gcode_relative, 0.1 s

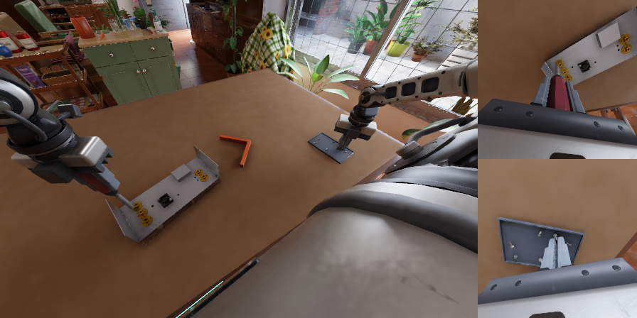R 255 -623 15, -2 1 -100, -88 -47 1, 4. L 420 107 162, 0 0 -100, -51 -86 0, 28. Base. Head -33 50. Camera 105 -42 467, 54 -35 -77, -55 -84 0

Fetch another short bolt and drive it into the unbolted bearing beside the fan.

T1 G91 G1 X0.2 Y0.4 Z0.5 A-0.1 B-0.2 C-0.1 S0.0
T2 G91 G1 X0.0 Y0.0 Z0.0 A0.0 B0.0 C0.0 S0.1
